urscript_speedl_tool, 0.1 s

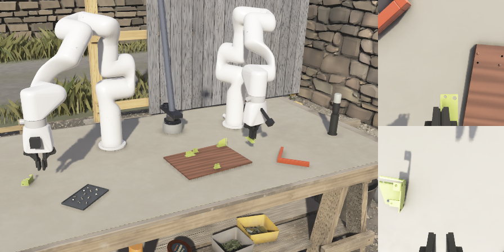R -537 667 1341, 0 100 0, 99 0 12, 10. L 284 659 1634, -2 100 3, -82 0 -57, 1. Camera 765, 0 36 93, 100 -1 0

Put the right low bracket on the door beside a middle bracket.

speedl(in_tool([-0.019, -0.159, 0.034, -0.02, 0.00, 0.45]), a=5) # right
rq_move(226) # right
speedl(in_tool([0.054, 0.197, 0.004, -0.18, 0.06, 1.24]), a=5) # left
rq_move(255) # left
